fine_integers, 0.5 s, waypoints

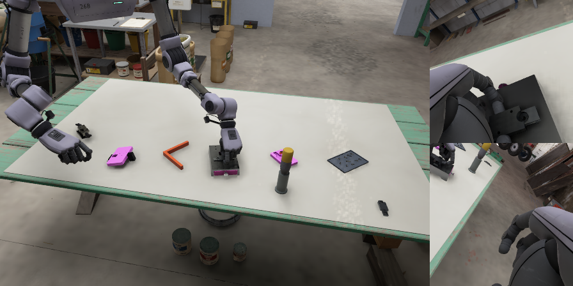R 419 -270 174, 13 12 -98, 75 63 18, 22, tips 15 20 109, 23 72 110, 5 44 74, -11 40 66, -27 38 60. L 532 251 29, -5 -9 -100, -96 28 2, 12, tips 16 -27 108, 22 -62 109, 5 -45 62, -12 -43 56, -28 -40 51. Base. Camera 1330 -357 827, -67 47 -58, 56 83 1
41923,-27020,17356,12943,27736,2498,2236,1504,2031,10888,2317,7179,10955,500,4357,7390,-1130,4003,6580,-2702,3752,5951,53213,25111,2929,18264,-24427,609,1157,1552,-2686,10810,2225,-6191,10904,500,-4496,6248,-1177,-4276,5562,-2771,-3999,5071,0,0,0

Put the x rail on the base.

41909,-27042,17359,12944,27738,2495,2191,1512,2036,10887,2261,7188,10949,500,4358,7400,-1159,4080,6508,-2704,3751,5960,52975,25295,2767,17934,-24673,559,0,1691,-3307,10602,2223,-5579,10715,500,-4418,6313,-1155,-4193,5625,-2742,-3971,5118,-6,4,0
